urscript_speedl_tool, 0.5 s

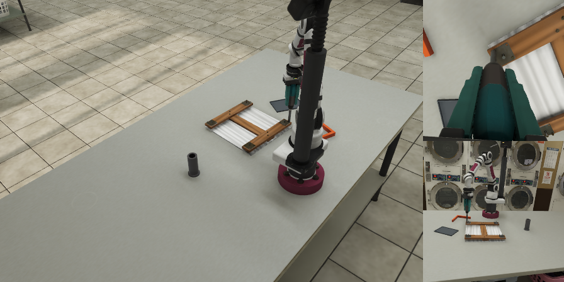R 306 838 1298, 0 100 -1, -99 0 -13, 27. Camera 975, -3 62 78, 100 5 0

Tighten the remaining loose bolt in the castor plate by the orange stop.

speedl(in_tool([0.000, 0.000, 0.001, 0.00, 0.00, 0.00]), a=5)
rq_move(255)
